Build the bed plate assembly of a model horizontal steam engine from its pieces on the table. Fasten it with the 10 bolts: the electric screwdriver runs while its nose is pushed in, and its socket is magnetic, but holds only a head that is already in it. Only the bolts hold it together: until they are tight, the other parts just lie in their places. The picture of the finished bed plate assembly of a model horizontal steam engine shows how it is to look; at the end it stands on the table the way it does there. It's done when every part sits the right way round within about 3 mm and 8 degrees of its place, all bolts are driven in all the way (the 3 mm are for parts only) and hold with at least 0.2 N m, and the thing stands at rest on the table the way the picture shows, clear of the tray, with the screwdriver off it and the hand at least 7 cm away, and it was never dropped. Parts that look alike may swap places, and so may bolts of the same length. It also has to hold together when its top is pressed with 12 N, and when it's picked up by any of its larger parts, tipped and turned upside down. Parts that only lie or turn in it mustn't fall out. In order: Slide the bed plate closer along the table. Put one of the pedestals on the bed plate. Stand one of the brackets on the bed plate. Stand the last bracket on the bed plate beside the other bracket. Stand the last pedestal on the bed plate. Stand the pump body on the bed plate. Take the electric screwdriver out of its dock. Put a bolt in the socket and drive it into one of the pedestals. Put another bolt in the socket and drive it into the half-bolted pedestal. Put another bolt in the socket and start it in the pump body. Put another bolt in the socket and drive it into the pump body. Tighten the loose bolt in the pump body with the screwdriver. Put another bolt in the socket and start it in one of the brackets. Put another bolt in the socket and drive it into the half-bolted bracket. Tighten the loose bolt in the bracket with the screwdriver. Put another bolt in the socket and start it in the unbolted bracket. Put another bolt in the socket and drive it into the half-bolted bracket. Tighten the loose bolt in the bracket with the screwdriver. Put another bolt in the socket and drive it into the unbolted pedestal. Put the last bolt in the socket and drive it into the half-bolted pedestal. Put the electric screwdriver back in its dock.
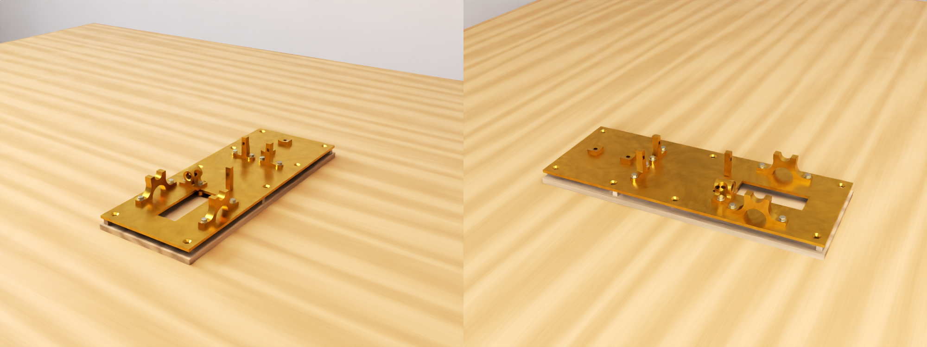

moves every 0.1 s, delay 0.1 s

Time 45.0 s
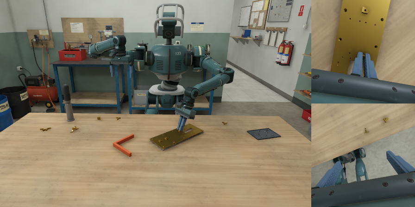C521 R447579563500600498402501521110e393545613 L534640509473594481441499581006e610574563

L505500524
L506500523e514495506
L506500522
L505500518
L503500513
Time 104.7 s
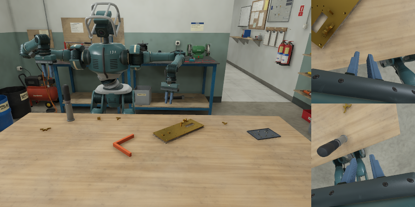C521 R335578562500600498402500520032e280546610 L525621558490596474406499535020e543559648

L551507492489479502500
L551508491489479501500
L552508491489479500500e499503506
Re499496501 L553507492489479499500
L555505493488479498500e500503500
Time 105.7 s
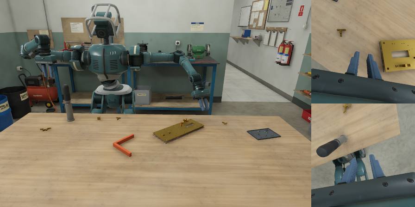C521 R335578562500600498402500520032e280545611 L584629550528576442410500456020e543560646

L538514496493485496500
L527512496495490497500
L516511495498495499500
L507507495
hold
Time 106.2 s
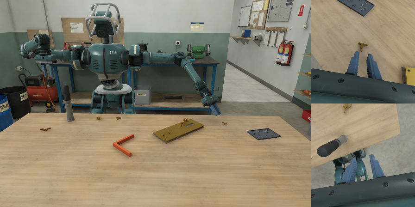C521 R335578562500600498402500520032e280545611 L599636548543569442420499440020e544561638

hold
L500500500
hold
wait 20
L501502499
L504507496
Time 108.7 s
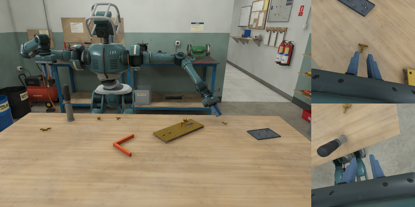C521 R335578562500600498402500520032e280545611 L600636548543569442420499440020e544562636

L508513492500499499500
L509515490
L508513490
L507510492
L505508494
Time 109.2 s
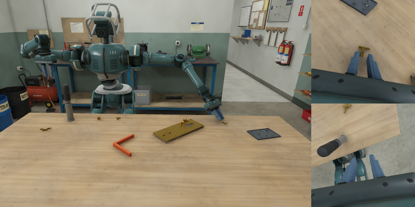C521 R335578562500600498402500520032e280545611 L604643543544569442421500439020e543565626

L503505496
hold
L501501500500500500480
hold
L501501500
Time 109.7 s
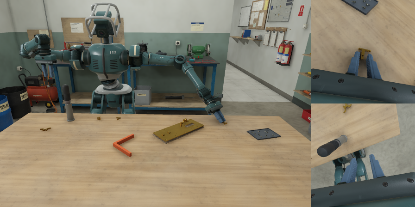C521 R335578562500600498402500520032e280545611 L605645542544569442421499439009e543565623

hold
hold
hold
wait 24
L500498500
L499489500
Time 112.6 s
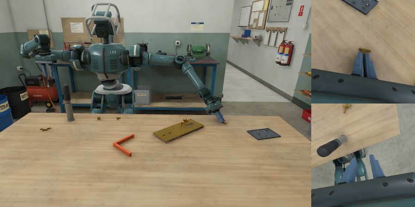C521 R335578562500600498402500520032e280545611 L605644542544569442421500439005e543565624

L497480499502499502500
L490474495508499507500
L483474491515498513500
L478476490520497517500
L476479490522497518500
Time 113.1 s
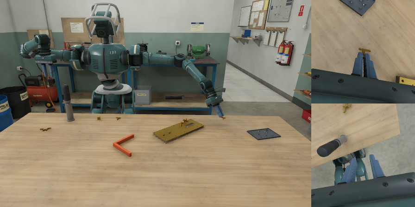C521 R335578562500600498402500520032e280545611 L598632539533585459423499436005e543563623

L476484489522496518500
L475489488520494517500
L470491485515486515500
L466491483511478513500
L466493483508473509500
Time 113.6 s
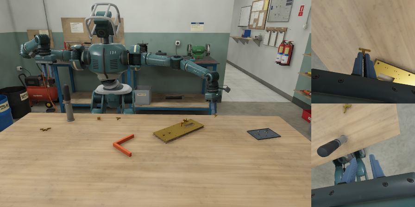C521 R335578562500600498402500520032e280545611 L583625532507599492439498421005e532562595

L466496484505470507500
L466497484502469505500
L465497483501470505500
L465498483501470506500
L465501484500469506500
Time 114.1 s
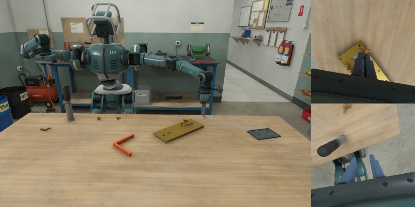C521 R335578562500600498402500520032e280545611 L563623522498600499492498400005e527561587

L466503485500469505500e498496498
Re500500500 L466502485499470506500
L465504483497471508500e502499502
L465505483495472511500
L466505485491479517500
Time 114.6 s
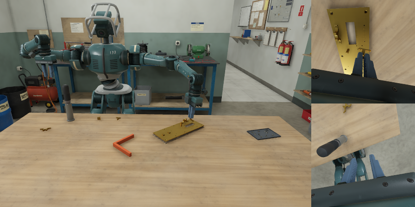C521 R335578562500600498402500520032e280545611 L544624513486599491547498412005e527560588

L468506487487488523500
L472505488484494525500
L475505489483496524500
L480504491485497520500
L485504492488498516500
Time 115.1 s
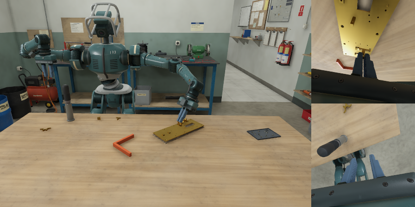C521 R335578562500600498402500520032e280545611 L529627506451579462560499420005e533568596

L491505494491499511500
L495507497495499507500
L498506499498500503500
L499502500499500501500
L500500500
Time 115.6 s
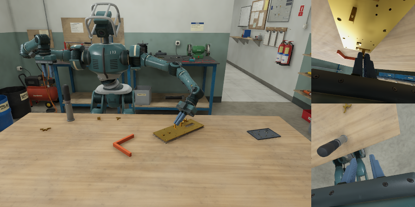C521 R335578562500600498402500520032e280545611 L526630505443568455561499421005e532572597

hold
hold
hold
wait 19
L499505499
L499510497500500499500
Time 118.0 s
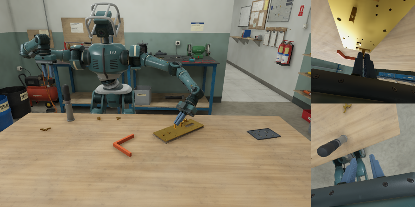C521 R335578562500600498402500520032e280545611 L526630505443568455561499421005e532573596

L500512498
L501512500
L500510500
L500508499
L500506499
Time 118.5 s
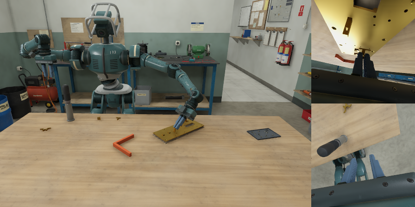C521 R335578562500600498402500520032e280545611 L526636504443569455561498421005e530575594

L500504500
L500502500
hold
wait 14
L500502500500501500500
L500502500500502500500
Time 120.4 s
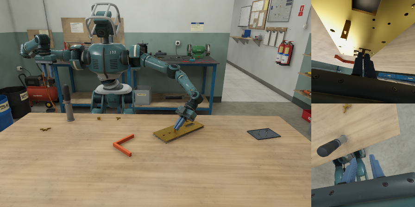C521 R335578562500600498402500520032e280545611 L526637504443569455561498421005e530576594

L499501500501502500500
hold
hold
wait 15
L499502500500501500500
L499502500500502500500
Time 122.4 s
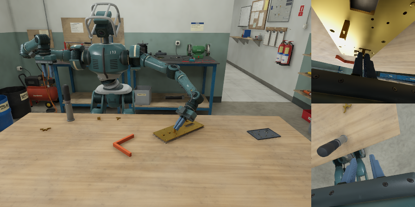C521 R335578562500600498402500520032e280545611 L526637504442569456559498419005e529576592

hold
hold
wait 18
L499502500500500500514
L499502500500500500509
hold
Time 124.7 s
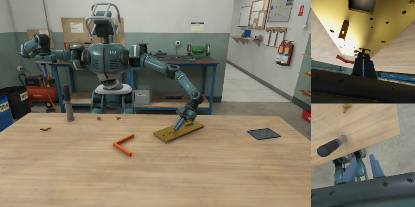C521 R335578562500600498402500520032e280545611 L526637504441569457558498419011e528577592

hold
hold
L504496502
L508490505
L512485509
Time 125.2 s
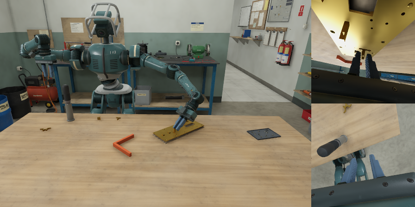C521 R335578562500600498402500520032e280545611 L527635505441569457558498419014e529576593

L514483511
L513485510
L510489507
L506494505
hold
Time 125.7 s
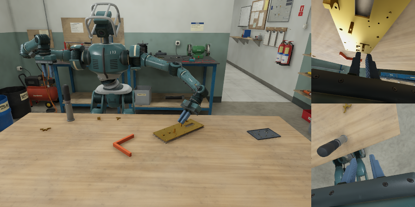C521 R335578562500600498402500520032e280545611 L533628510441569457558498419014e533572598

hold
hold
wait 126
L497500500501503499500
L494500501501508498500
L490499502501514496500
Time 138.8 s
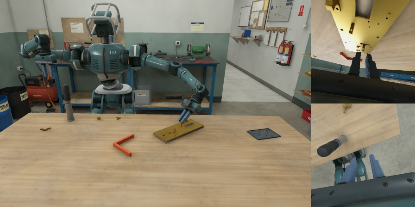C521 R335578562500600498402500520032e280545611 L532628510441569459555498417014e532572595

L488499503502518494500
L485499505503523493500
L483499507503527492500
L482498506502529491500
L481498506501530491500
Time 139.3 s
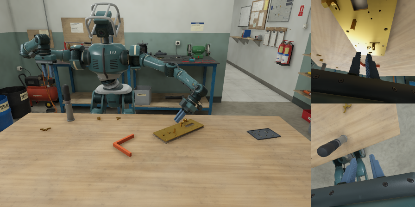C521 R335578562500600498402500520032e280545611 L525628512439578488516497401014e521571581

L481499506500530491500
L482499505499530491500
L482499505498530491500
L482498506497530492500
L483498506496530492500
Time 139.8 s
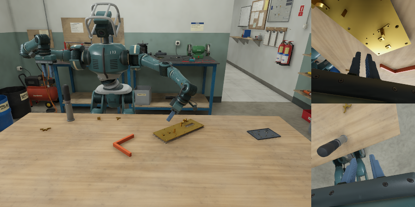C521 R335578562500600498402500520032e280545611 L515627516456588518459498409014e516567576

L483498506495530492500
L482498506494530493500e507486505
L481499506494529494506
L481499507493529495500
L482499506492530496500
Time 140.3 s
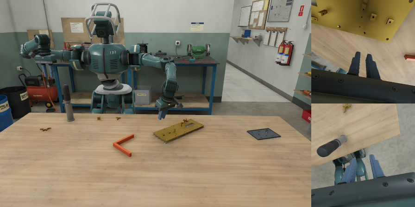C521 R335578562500600498402500520032e280545611 L505626519482595526416499446020e520561579

L482499506492530497500
L481499506492530498500
L480500507492530499500
L480500507492529500500
L481500506491529501500
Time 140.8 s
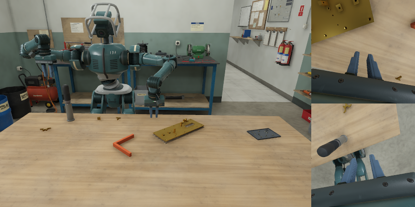C521 R335578562500600498402500520032e280545611 L496626522498599517400499496020e523559582

L482500506491530502500
L482500506492530504500
L482500506493530504500
L481500506493530505500e506499508
L481501506493530506500
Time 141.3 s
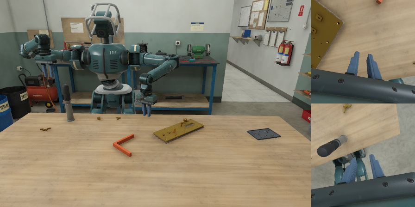C521 R335578562500600498402500520032e280545611 L486626525499600501414499552020e527559587

L481501506494530507500
L482501507495530507500
L482501507496529508500
L481501507497530508500
L481501506497530508500
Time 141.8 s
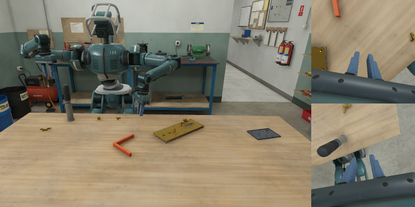C521 R335578562500600498402500520032e280546611 L474627529483598495462498592020e530561591

L480501506498530509500
L481501506500530510500e495503493
L481501506501530509500
L481501506501530509500
L481502507502530509500
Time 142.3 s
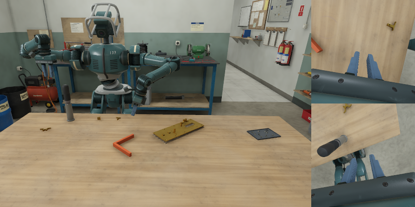C521 R335578562500600498402500520032e280545611 L463627532467594508519498598020e527564587

L481502507503531508500
L482502506504531508500
L483502506506530507500
L483502506506530507500
L482503506507530506500
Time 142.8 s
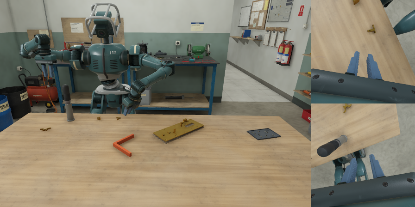C521 R335578562500600498402500520032e280546611 L453628535465587536570498571020e514569575

L482504506507530505500
L482505506508530504500
L482506505508530503500e453505477
L482507505508529502500
L482508505508529501500
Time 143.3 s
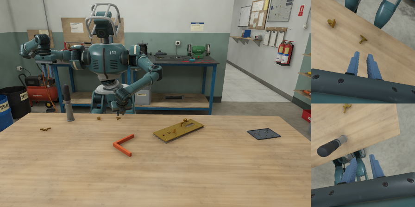C521 R335578562500600498402500520032e280546611 L443631539487577563598499521020e491573563

L484509505507526501500
L486508505506521500500e458502493
L492508506504514500500
L497508508502507500500
L501508508
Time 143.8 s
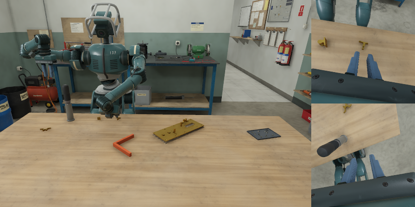C521 R335578562500600498402500520032e280545611 L436636542513569571599500483020e473576560

hold
hold
hold
hold
hold
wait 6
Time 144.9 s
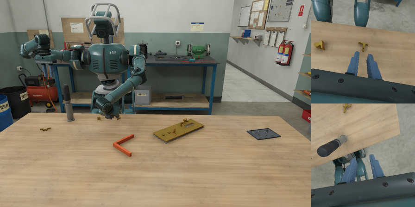C521 R335578562500600498402500520032e280546611 L436637543513569572598499482020e474576560

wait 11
L500502503
L501508510
L502512515
L503512515
L503510513
L502508510e507499501
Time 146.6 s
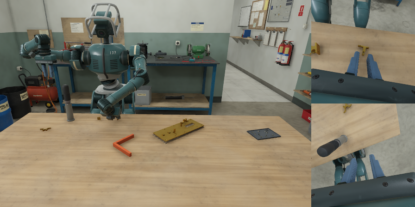C521 R335578562500600498402500520032e280546611 L437642549514569571598499482020e479579561

L501506506
L500503503
L500502502
hold
hold
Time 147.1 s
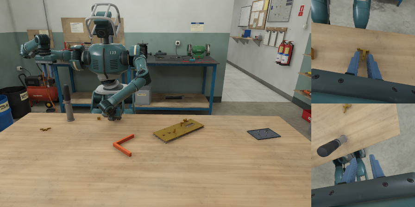C521 R335578562500600498402500520032e280546611 L437644552513569572598499482020e480578561

L500500500499500500480
hold
L500500499500500500500
hold
hold
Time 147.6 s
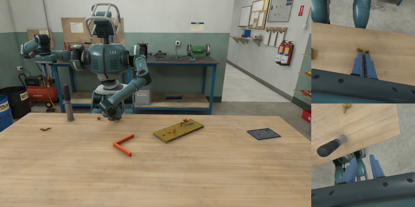C521 R335578562500600498402500520032e280546611 L437644552513569571598499482005e480578561

hold
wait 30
L500498500
L501490500
L503481499499497500500
L506478497497489500500
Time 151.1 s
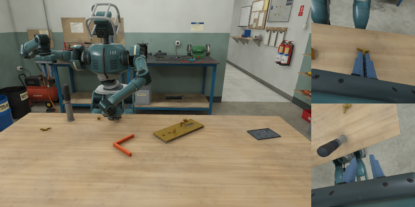C521 R335578562500600498402500520032e280546611 L437643552514569571598499482005e481577561

L510480495495481500500
L513482494493474500500
L514483493492471499500
L514486492492470498500
L514490492492470497500
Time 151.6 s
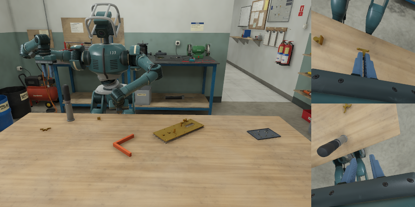C521 R335578562500600498402500520032e280546611 L444631549485578561597498526005e505569569

L515492492493470496500
L516492492493471496500e533487524
Re500499500 L516493492493471495500
L516494492494470494500e526490525
L516495491495470493500
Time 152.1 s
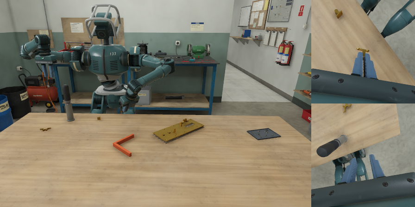C521 R335578562500600499402500520032e280546610 L452627545465586537571498570005e520563580

L517498492496470493500
L516496491497470492500
L517496492498470491500
L517496492498471491500
L517497492499470491500
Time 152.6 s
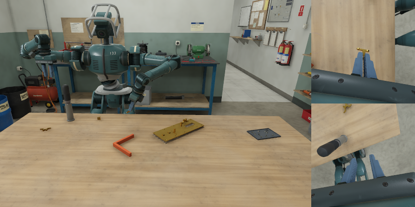C521 R335578562500600498402500520032e280546610 L462624539466594507515498599005e531559592

L516498493501470491500e504491506
L516498493501470491500
L516498492502470491500
L516499492504470492500
L515499492505470493500
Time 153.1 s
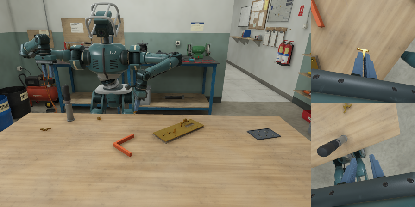C521 R335578562500600498402500519032e280545611 L471623536481598494464498593005e532556594

L514500492505470493500
L515500492505470493500e492493490
L515500492506470494500
L516499492508470495500
L516500493508470495500
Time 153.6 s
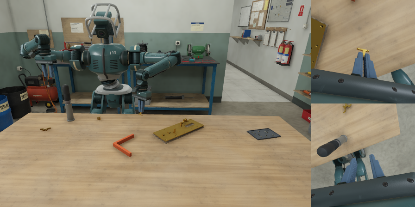C521 R335578562500600498402500520032e280546611 L480623532497600500416497554005e528553589

L516501494508470496500
L515502494508470498500
L515501493509471499500
L515500492509471499500
L515500492508470500500
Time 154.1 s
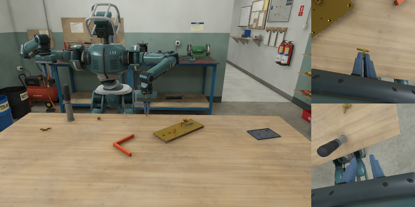C521 R335578562500600498402500520032e280546611 L487623528498599514400497504005e525554585

L516501493508470501500e495501494
L517501493508470503500
L516501492508471504500
L516502492507471504500
L515502493507471505500
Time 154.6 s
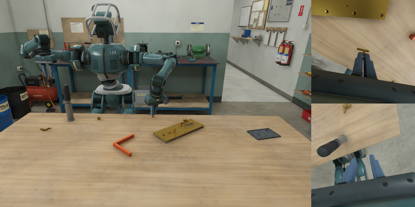C521 R335578562500600498402500520032e280546611 L497624524481595525417498444005e522556582

L515502493506470506500
L515502493505470506500
L516501493504470507500
L516501493504470508500
L516502493503470508500
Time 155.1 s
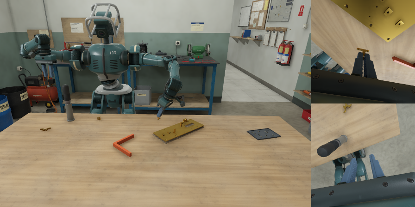C521 R335578562500600498402500520032e280546611 L505624520456588516462498408005e524561584

L515503493502471508500
L516503492500470509500
L516503491499470509500
L516504492499471508500
L516505492498471508500e514501523
